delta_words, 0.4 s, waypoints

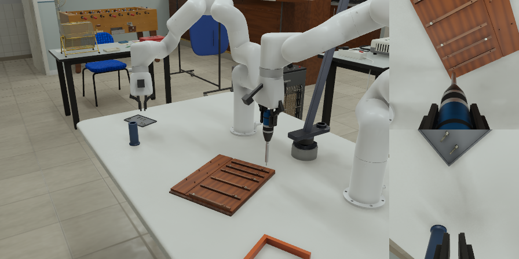R -254 556 1630, 3 96 -29, 99 1 14, 10. L 241 464 1197, 0 100 0, -48 0 88, 37. Camera 688, -1 39 92, 100 3 0

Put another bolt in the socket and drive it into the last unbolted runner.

R left 20 down 3 away 53 tipaway 3 cw 30 tipright 1 L up 1 tipaway 0 close 10
